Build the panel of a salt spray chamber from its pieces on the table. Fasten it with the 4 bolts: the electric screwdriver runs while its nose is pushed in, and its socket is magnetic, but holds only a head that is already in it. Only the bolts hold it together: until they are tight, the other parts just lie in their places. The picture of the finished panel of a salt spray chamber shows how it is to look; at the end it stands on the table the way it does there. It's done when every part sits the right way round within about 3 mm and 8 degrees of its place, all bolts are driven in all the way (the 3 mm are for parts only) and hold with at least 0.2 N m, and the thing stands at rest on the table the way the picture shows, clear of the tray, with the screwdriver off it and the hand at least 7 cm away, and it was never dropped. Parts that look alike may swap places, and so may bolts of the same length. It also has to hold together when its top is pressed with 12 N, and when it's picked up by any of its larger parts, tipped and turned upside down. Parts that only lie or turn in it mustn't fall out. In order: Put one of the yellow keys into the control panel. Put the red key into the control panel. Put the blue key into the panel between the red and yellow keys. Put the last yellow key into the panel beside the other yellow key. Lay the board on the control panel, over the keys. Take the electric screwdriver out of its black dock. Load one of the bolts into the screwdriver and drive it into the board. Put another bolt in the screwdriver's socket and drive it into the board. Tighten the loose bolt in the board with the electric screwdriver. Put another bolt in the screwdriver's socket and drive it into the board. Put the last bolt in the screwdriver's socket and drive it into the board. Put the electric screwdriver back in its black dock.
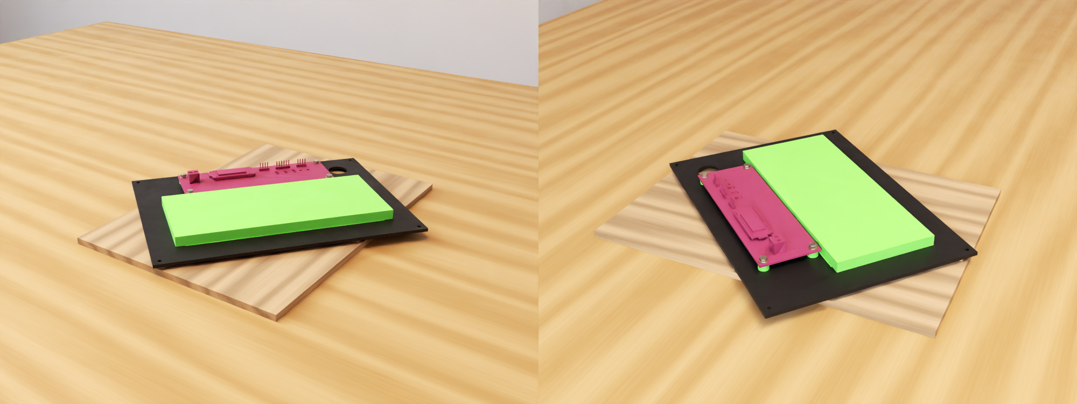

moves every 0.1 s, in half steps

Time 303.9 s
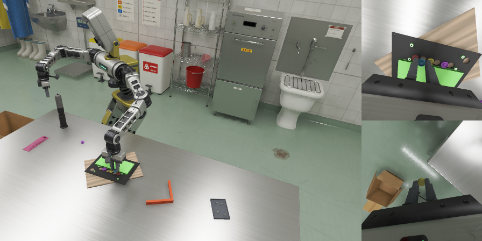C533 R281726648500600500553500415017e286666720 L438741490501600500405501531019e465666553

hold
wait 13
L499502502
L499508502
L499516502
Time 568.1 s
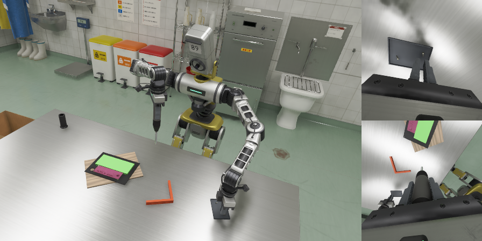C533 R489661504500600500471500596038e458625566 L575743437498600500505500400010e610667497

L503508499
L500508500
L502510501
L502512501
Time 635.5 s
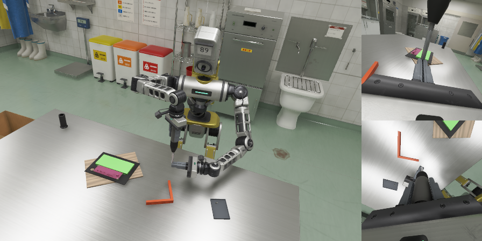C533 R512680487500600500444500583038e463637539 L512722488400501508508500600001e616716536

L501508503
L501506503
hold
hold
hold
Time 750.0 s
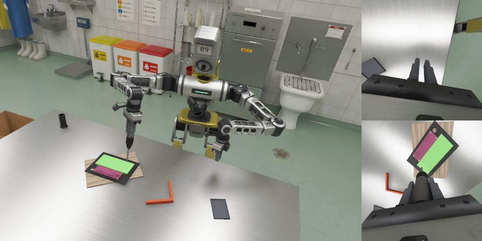C533 R456687503492599488443505582037e429648572 L575725508500600500556500583012e645674523

R506438505521500484500
R503458504512500490500
R499478502506500496500
hold
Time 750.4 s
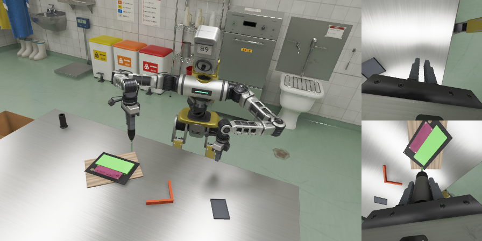C533 R457678504500600500444500583037e431644568 L575725508500600500556500583012e645674523

R500496500500500500500
hold
hold
hold
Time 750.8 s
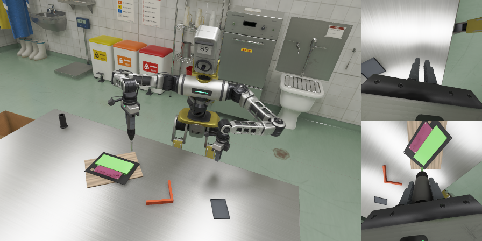C533 R457678504500600500444500583037e432644568 L575725508500600500556500583012e645674523

B495500500
B486500500
B480500500
B485500500
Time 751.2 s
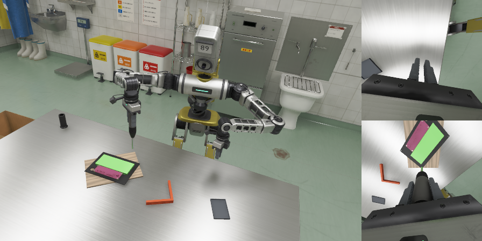C533 R458678510500600500444500583037e432644572 L576725514500600500556500583012e646674528

B494500502
R504500491 L504502497 B500500507
R513500488503496499500 L511502501500496500500 B502500515
R521496486500494500500 L520500505500494500500 B501500523
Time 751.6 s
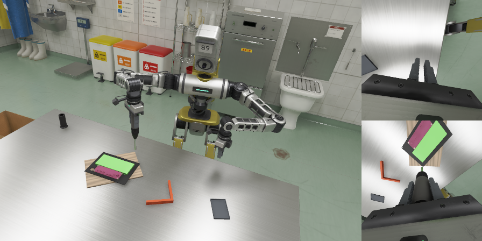C533 R463678506500600500440500580037e434644570 L580725515500600500552500585012e649674532

R526496479500494500500 L523500507500494500500 B500500531
R529496479500494500500 L523500507500494500500 B500500538
R530496481500492500500 L522500509500492500500 B500500545
R527496482500492500500 L522500509500492500500 B500500551
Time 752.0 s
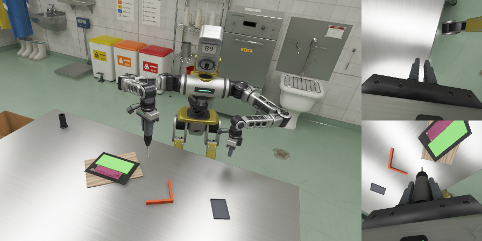C533 R482678492500600501427500569037e443643553 L596725521500600500537500593012e661673546

R525496486500494500500 L521500511500494500500 B500500557
R526496488498494499500 L520500510500494500500 B500500563
R526498488498494499500 L517500511500494500500 B500500568
R525498490500496500500 L515500510500496500500 B500500572
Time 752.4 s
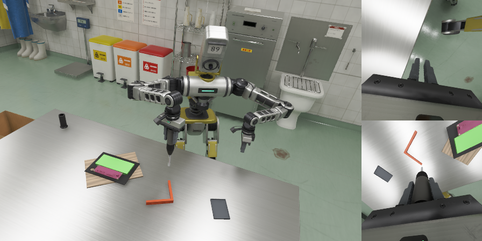C533 R512678478501600500413500550037e460642530 L616725533500600500514500599012e674673571

R523496494500496500500 L513500511500496500500 B500500576
R520496496500496500500 L511500510500496500500 B500500580
R516496499498496499500 L509500509500496500500 B500500582
R513496500 L507500508 B500500584
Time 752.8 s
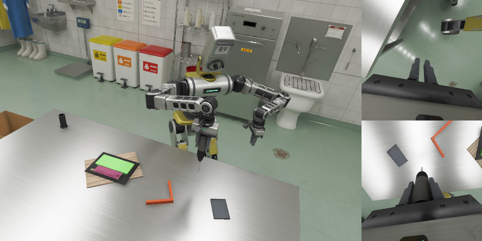C533 R549678472501600500403501525037e486642510 L635725552500600500488500599012e681672603

R511496501500498500500 L504500506500498500500 B500500585
R508496502 L504500506 B500500585
R504498502 B500500585
B500500584
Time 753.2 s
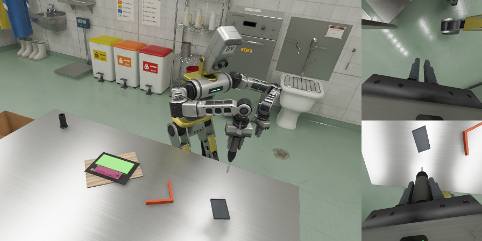C533 R586678476500600501400500499037e515642496 L647725576500600500462500593012e679672637

R498496499 L498498499 B500500582
R495496497 L497498496 B500500580
R490496497 L498500495500502500500 B500500577
R488496496498502499500 L499500493 B500500573
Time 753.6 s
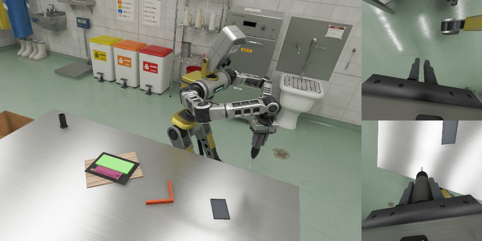C533 R615678486500600500403500476037e543642490 L653725598500600500443500582012e670672666

R487496496500504500500 L498500490500502500500 B500500569
R483498494500504500500 L497500487500504500500 B500500564
R480498490500504500500 L499500484500504500500 B500500558
R479496487500504500500e478496495 L500500482500506500500 B500500552
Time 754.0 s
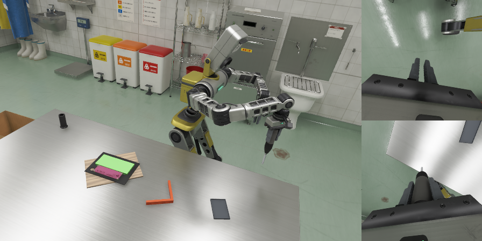C533 R634678498500600500408500462037e563642489 L654725613500600500430500572012e658673684

R479496485500506500500 L500500482500506500500 B500500546
R477496484500506500500 L498498481500506500500 B500500539
R475496483500506500500 L500498478500506500500 B500500531
R474498480500506500500 L500500478500506500500 B500500524
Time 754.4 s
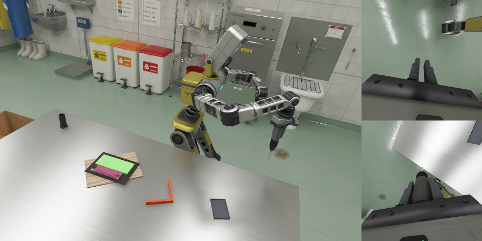C533 R642678503500600500410500456037e573642489 L654725620500600500426500567012e651674692

R474498480500506500500 L502500479500506500500 B500500517
R474496480500508500500 L503500477500506500500 B500500509
R472496479500508500500 L501500476500506500500
R476498481502506501500 L500500478500506500500
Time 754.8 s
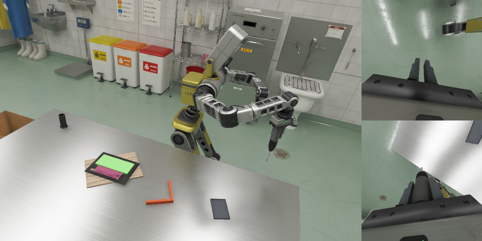C533 R639678501500600500409500458037e572643487 L654725617500600500427500569012e651674690

R482498487502504501500 L501500485500506500500
L501500494
R496496498 L499500497
hold
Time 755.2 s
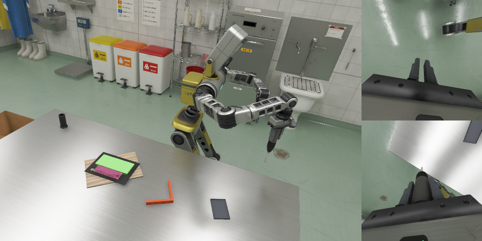C533 R637678499500600501409500460037e569644486 L654725616500600500429500570012e652675688

hold
L500500500
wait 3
B497500500
B487500499
R496496500 L498498499 B472500497
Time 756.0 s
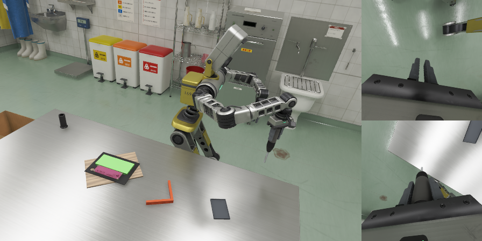C533 R635678500499600501409500460037e567644487 L652725616499600500429500570012e650675688

R490494497 L497498496 B458500495
R488494496500502500500 L496498496500502500500 B447500494
R493496496 B441500494
R496496500 L500498500 B439501494
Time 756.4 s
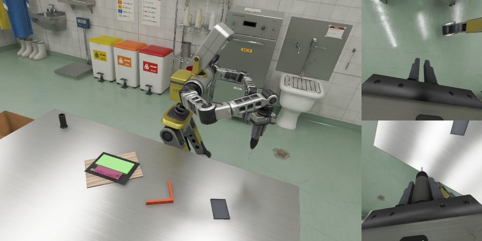C533 R613678505499600501408500462037e545644493 L632725621499600500431499572012e632675693

L500498500 B441501494
B446500494
B455500495
R503498499 B467500496
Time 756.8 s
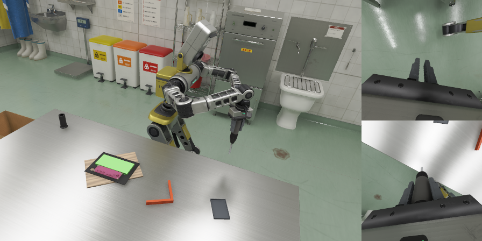C533 R588678512500600501407500463037e521644502 L610725628500600500432500573012e611675700

R505498503 L503502504 B482500498
R507498504 B494500498
R506500501 B501500495
R497498496 L502500496 B502500489
